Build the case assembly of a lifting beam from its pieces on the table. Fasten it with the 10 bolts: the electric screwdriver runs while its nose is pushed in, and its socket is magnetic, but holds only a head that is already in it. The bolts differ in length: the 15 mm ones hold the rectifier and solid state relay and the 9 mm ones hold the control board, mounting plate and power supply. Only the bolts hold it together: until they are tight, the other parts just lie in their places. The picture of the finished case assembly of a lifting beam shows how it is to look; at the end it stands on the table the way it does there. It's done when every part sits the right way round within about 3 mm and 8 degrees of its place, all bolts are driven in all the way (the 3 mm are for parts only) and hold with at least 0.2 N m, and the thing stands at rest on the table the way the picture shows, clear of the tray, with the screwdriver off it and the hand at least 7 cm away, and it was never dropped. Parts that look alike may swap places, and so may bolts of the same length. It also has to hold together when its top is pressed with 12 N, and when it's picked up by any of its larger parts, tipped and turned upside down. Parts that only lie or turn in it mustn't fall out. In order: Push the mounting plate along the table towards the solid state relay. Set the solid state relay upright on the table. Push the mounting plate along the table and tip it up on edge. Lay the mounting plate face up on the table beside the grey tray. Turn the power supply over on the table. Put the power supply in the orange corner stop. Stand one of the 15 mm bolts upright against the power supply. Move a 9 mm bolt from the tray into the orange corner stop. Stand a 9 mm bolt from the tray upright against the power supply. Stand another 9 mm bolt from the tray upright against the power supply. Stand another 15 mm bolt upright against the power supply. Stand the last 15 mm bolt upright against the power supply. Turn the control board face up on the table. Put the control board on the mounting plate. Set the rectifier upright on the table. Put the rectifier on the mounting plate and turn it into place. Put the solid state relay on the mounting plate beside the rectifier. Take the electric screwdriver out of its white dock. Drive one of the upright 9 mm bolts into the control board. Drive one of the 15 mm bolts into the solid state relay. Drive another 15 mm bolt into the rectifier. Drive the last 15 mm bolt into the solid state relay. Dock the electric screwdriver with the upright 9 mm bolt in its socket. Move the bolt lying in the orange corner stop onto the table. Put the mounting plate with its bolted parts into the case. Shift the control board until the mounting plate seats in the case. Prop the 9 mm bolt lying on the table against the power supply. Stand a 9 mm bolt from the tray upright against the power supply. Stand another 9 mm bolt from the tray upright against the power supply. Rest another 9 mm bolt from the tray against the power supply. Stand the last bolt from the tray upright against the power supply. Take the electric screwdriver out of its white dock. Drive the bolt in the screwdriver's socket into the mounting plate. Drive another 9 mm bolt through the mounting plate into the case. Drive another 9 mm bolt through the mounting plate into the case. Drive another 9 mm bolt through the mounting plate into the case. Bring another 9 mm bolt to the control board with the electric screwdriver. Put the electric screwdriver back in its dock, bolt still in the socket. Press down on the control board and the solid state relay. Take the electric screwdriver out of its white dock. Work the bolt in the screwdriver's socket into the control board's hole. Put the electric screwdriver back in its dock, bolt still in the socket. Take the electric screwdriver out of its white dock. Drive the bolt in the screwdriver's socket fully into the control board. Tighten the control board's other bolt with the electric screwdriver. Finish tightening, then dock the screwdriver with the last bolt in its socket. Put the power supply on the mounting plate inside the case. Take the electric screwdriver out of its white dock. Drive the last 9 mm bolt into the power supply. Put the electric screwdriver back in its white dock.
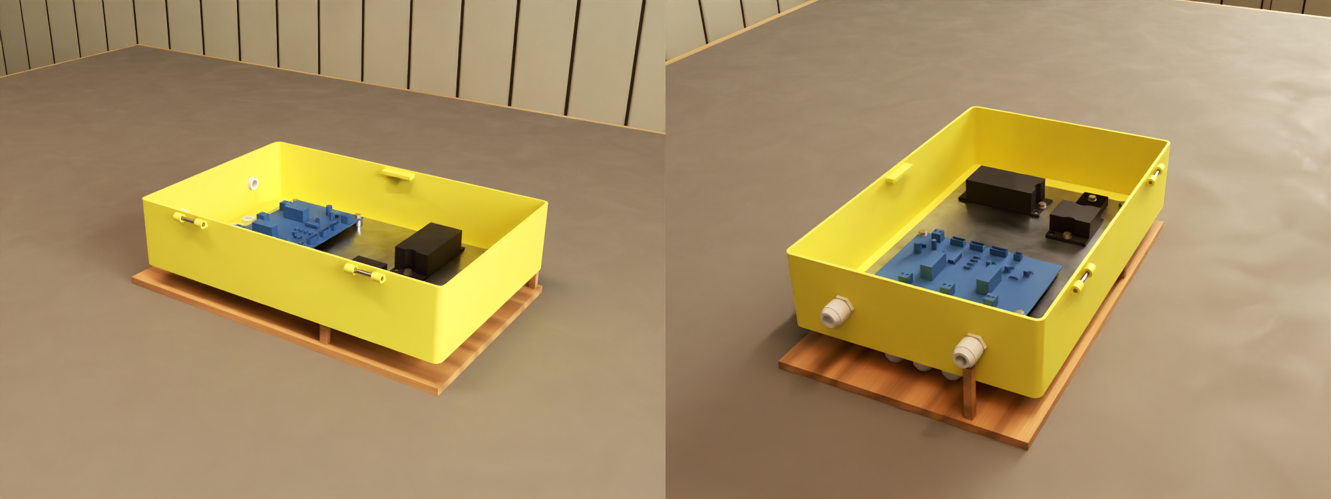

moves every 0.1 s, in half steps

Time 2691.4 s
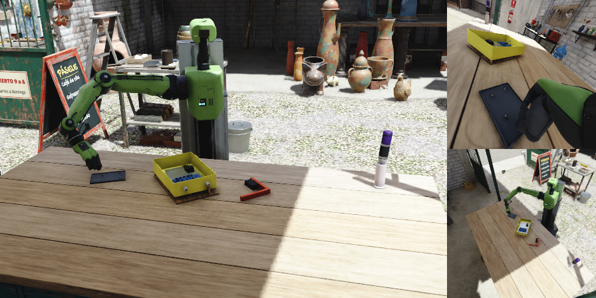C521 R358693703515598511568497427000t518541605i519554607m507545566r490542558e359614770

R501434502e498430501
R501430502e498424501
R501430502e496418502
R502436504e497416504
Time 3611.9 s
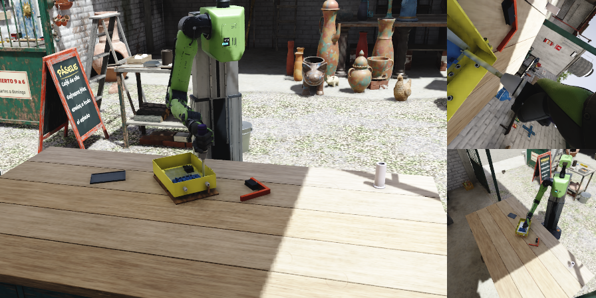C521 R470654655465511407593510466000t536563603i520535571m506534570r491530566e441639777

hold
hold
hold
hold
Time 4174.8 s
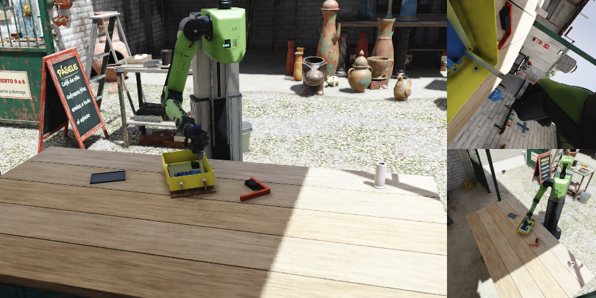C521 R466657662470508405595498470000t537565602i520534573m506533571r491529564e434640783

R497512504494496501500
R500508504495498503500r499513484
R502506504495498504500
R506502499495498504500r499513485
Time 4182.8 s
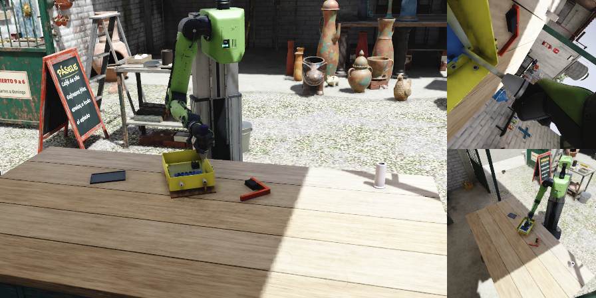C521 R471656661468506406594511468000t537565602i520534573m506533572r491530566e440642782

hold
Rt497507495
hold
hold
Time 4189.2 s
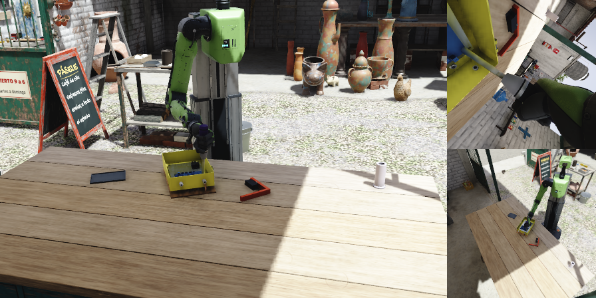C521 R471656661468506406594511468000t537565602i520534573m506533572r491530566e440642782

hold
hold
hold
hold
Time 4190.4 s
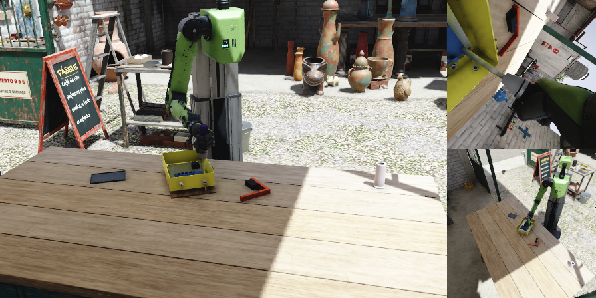C521 R471656661468506406594511468000t537565601i520534573m505533572r491530566e440642782

hold
hold
Rm500511484
Ri502511482
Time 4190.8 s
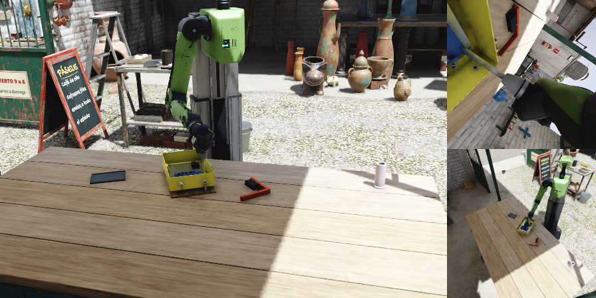C521 R471656661468506406594511468000t537565601i520534573m505533572r491530566e440642782

Rt497507497
hold
hold
hold
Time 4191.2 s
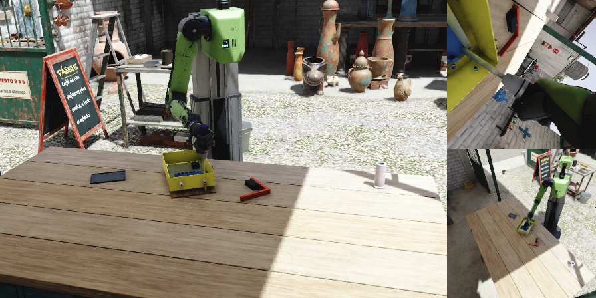C521 R471656661468506406594511468000t537565603i519534573m505533572r491530566e440642782

hold
hold
hold
Rr499514488
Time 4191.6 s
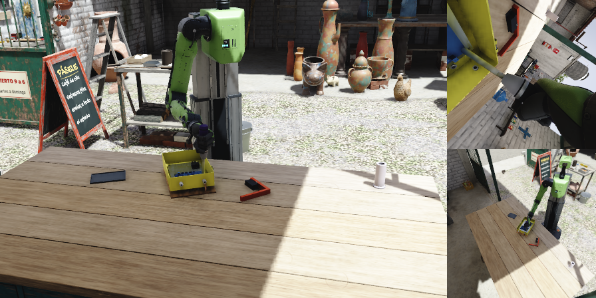C521 R471656661468506406594511468000t537565603i519534573m505533572r491530566e440642782

Rm501511484
Rt497507495
hold
hold
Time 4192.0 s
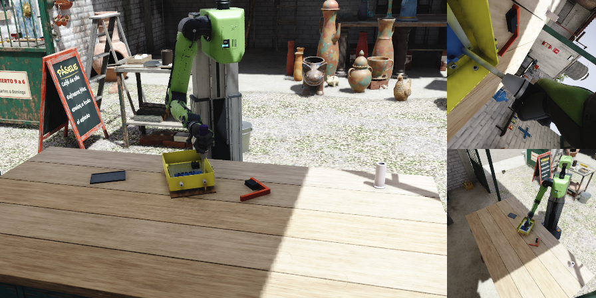C521 R471656661468506406594511468000t537565602i519534573m506533572r491530566e440642782

hold
Rm500511484
Rt497507496
Ri503510481
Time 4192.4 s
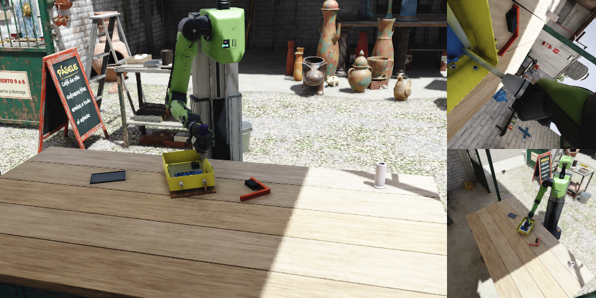C521 R471656661468506406594511468000t537565602i519534573m506533572r491530566e440642782

hold
hold
hold
hold
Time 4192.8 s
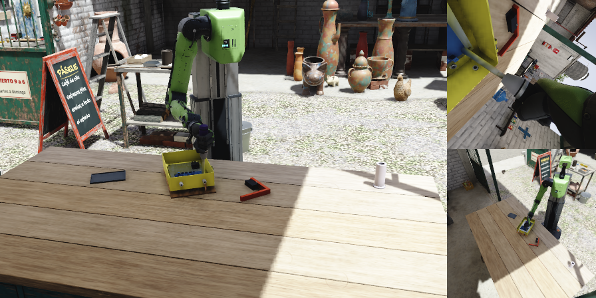C521 R471656661468506406594511468000t537565602i520534573m506533572r491530566e440642782

hold
hold
hold
hold
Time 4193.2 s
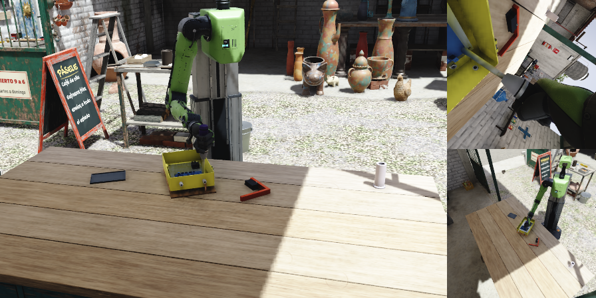C521 R471656661468506406594511468000t537565602i520534573m506533572r491530566e440642782

Rt497506496
hold
hold
Rm499511484r499513488
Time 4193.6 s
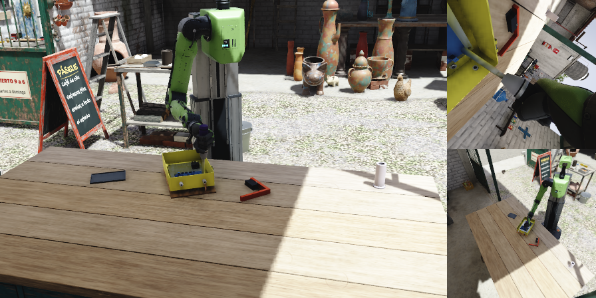C521 R471656661468506406594511468000t537565601i520534573m506533572r491530566e440642782

hold
Rt497506497
hold
hold
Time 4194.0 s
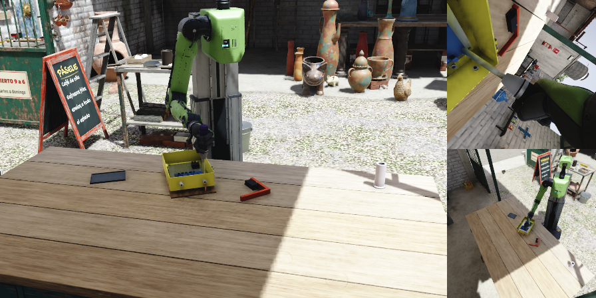C521 R471656661468506406594511468000t537565602i520534573m505533572r491530566e440642782

Rm500511484
hold
hold
hold
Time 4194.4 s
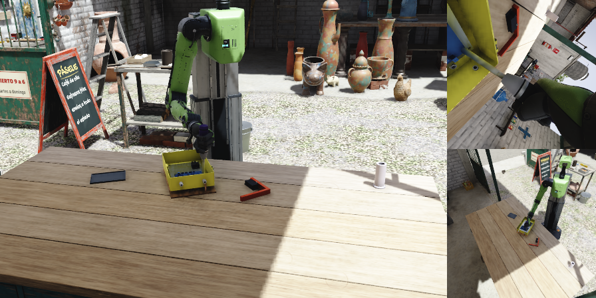C521 R471656661468506406594511468000t537565602i520534573m505533572r491530566e440642782

hold
hold
hold
hold
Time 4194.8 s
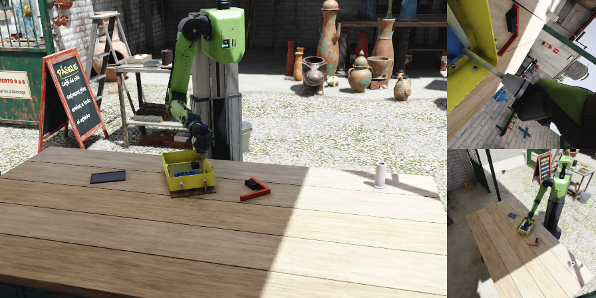C521 R471656661468506406594511468000t537565602i520534573m505533572r491530566e440642782

hold
hold
Rm501511484
R501500497
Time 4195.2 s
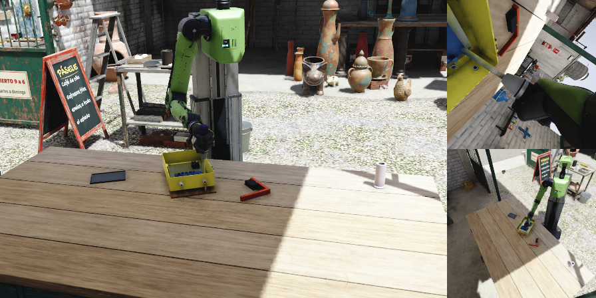C521 R471656661468506406594511468000t537565602i520534573m505533572r491530566e440642782

R501502497
R500502500
hold
R499502503
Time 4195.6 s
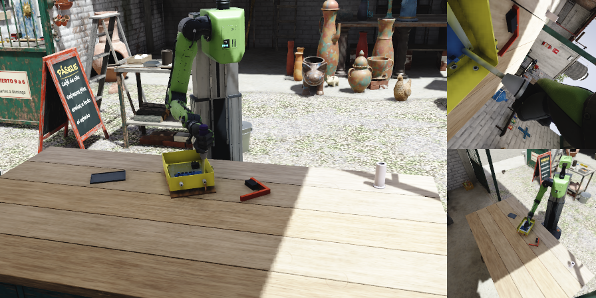C521 R471656661468506406594511468000t537565602i520534573m506533572r491530566e440642782

R499502503501500497500m500511484
hold
hold
R502500504499498498500
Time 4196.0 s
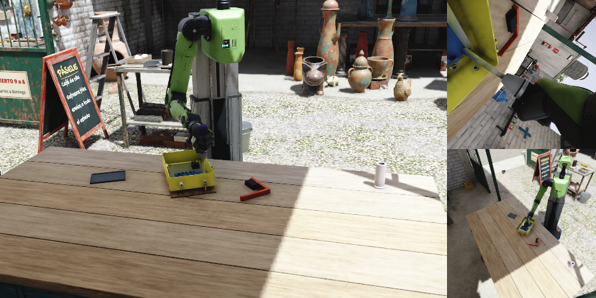C521 R470656661468507406594510468000t537565602i520534573m506533572r491530566e439642782

hold
hold
hold
hold
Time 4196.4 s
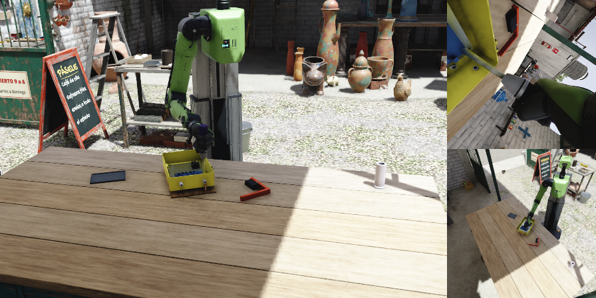C521 R470656661468506406594510468000t537565602i520534573m506533572r491530566e439642782

hold
hold
hold
Rm499511484
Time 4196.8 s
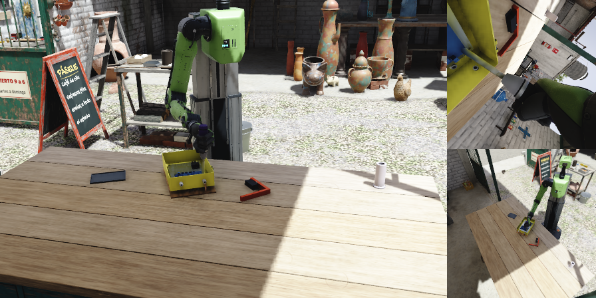C521 R470656661468506406594510468000t537565602i520534573m506533572r491530566e439642782

hold
hold
hold
hold
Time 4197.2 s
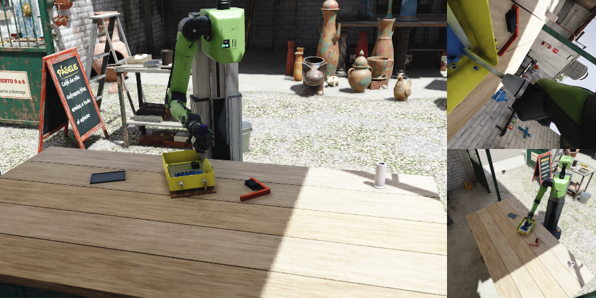C521 R470656661468506406594510468000t537565602i520534573m505533572r491530566e439642782

R500502504m500511484
R498504505498498496500
R497508508496498495500
R496510511496496495500
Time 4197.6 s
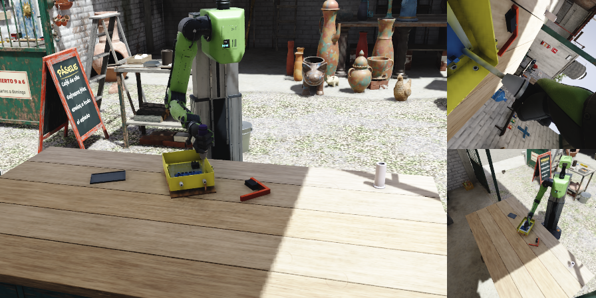C521 R470656661468506405595509469000t537565602i520534573m505533572r491530566e439642783

R494510512495496494500
R494510512495496494500
R495510513493496494500
R495510513491496495500
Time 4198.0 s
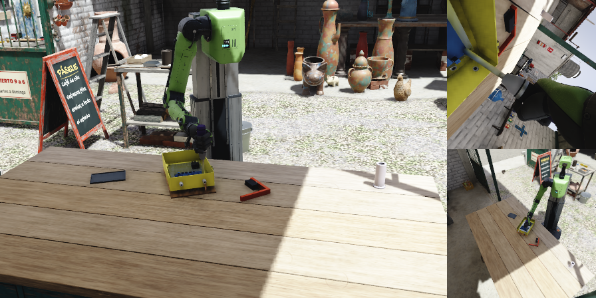C521 R469656662470504405595504471000t537565602i520534573m505534572r491530566e437641784

R496510515491496495500m501511484
R496512515491496495500
R495514513491494495500
R494516516491494495500r499513487
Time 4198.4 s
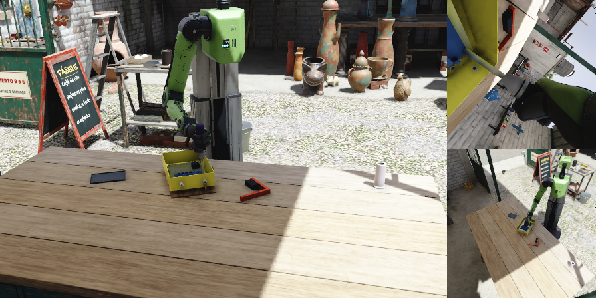C521 R468656664472501404596500472000t537565602i520534573m506533572r491530566e435641785

R495516513492496497500
R493518514491494495500
R494518510491494495500m500511484
R493520514491494495500
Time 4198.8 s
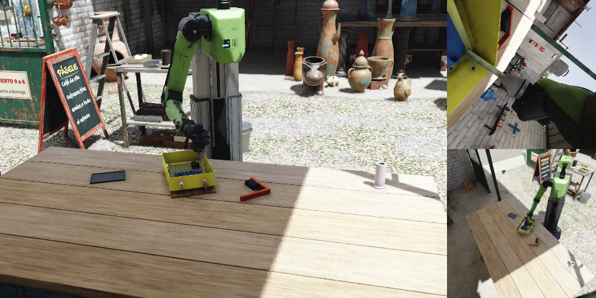C521 R468656665474498403597497475000t537565602i520534573m506533572r491530566e434641786

R492520517489494496500
R489520519488494494500
R488520521488494493500t498507496
R487520524486492493500
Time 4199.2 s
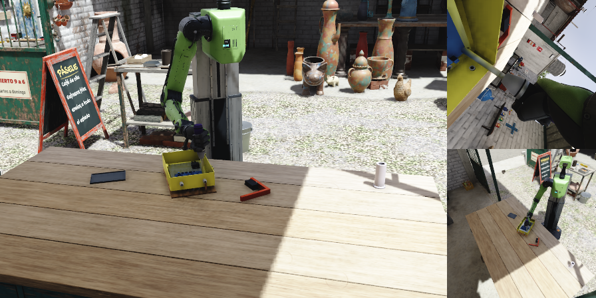C521 R468656665476497403597494476000t537565602i520534573m505534572r491531567e433641786

R486520527486492493500
R484522527483492492500m500511483r500512485
R482522526482490491500
hold
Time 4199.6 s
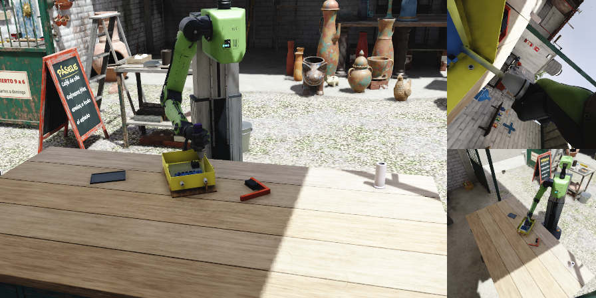C521 R468655666478494403597491478000t537565602i520534573m505534572r491532568e432640787

R482526522487494495500
Rt497508495
R484530518r499511484
hold
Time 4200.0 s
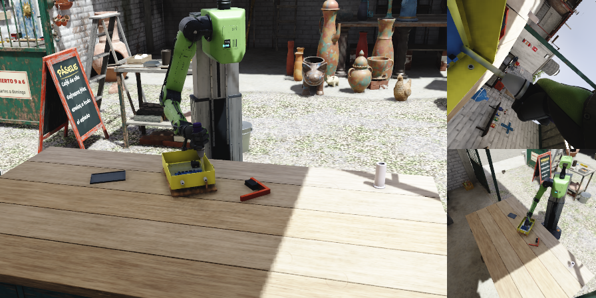C521 R468654667479494403597491479000t537565602i520534573m505534572r491532568e432640787

hold
Rr499511483
R484530518
hold
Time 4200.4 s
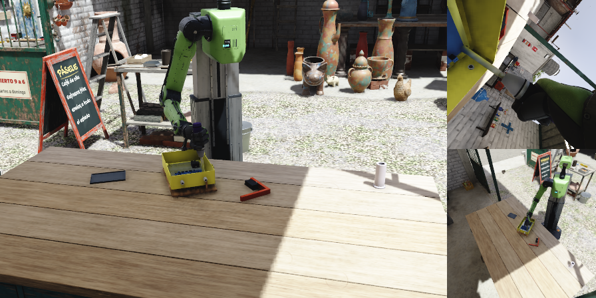C521 R467654667479494403597490479000t537565602i520534573m505534572r491531567e432640787

hold
Rr500511482
hold
hold
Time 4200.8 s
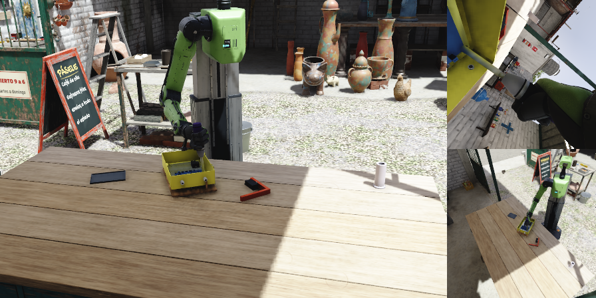C521 R467654667479494403597491479000t537565602i520534573m505534572r491531567e432640787

Rm501511482
Rt497509495r500511481
hold
hold
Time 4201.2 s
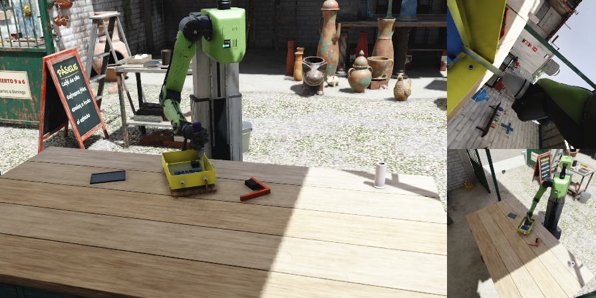C521 R467654667479494402597491479000t537565602i520534573m506534572r491531567e431640787

Rr499511481
Ri502511482m500511482
hold
Rt497509494r499511480
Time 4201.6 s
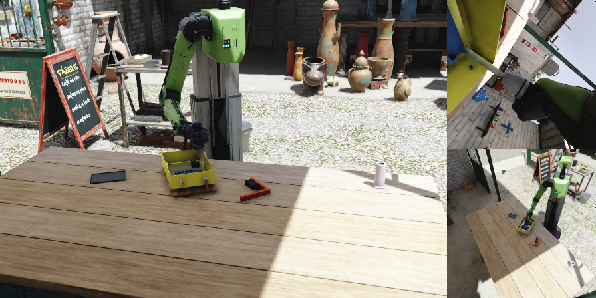C521 R467654667479493402597491480000t537565603i519534573m506534572r491531567e431640787

hold
Rr500511480
hold
hold
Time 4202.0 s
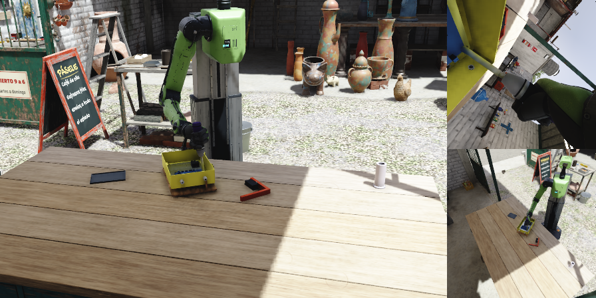C521 R467654667479493402597491480000t536565602i519534573m506534572r491531567e431640788

hold
hold
hold
Rr500511480
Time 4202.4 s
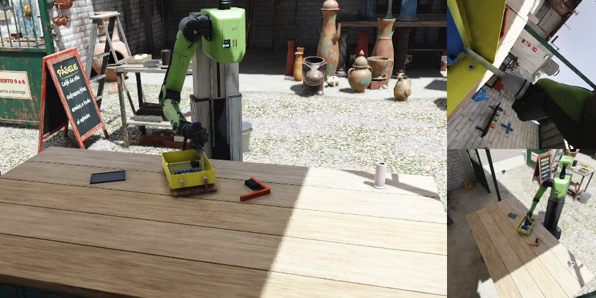C521 R467654667479493402597491480000t536565602i519534573m506533572r491531566e431640788

hold
hold
Ri503511482
hold
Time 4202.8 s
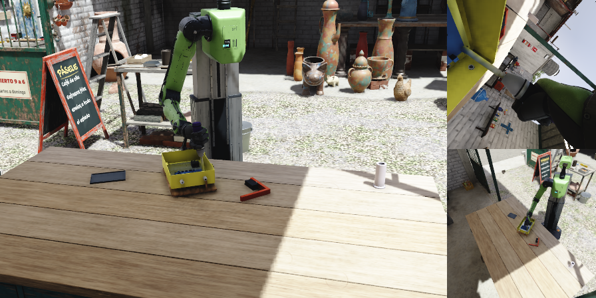C521 R467654667479493402597491480000t536565602i519534573m506533572r491531566e431640788

hold
hold
Rr499511480
hold
